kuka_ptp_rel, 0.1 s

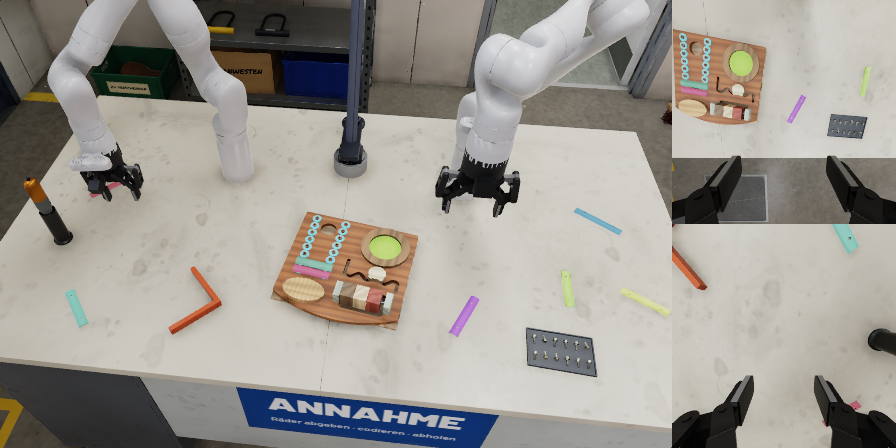R joints -36 17 7 119 -7 46 54, 325 -543 154, 2 5 -100, 10 -99 -5, 64. L joints -37 33 -80 80 32 93 141, 473 268 355, 0 0 -100, 0 100 0, 85. Camera 1191 88 1103, -65 -7 -75, -11 99 0

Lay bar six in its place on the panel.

R: PTP_REL {A1 -0.13, A2 0.47, A3 1.31, A4 0.33, A5 -0.07, A6 -0.83, A7 -2.57}
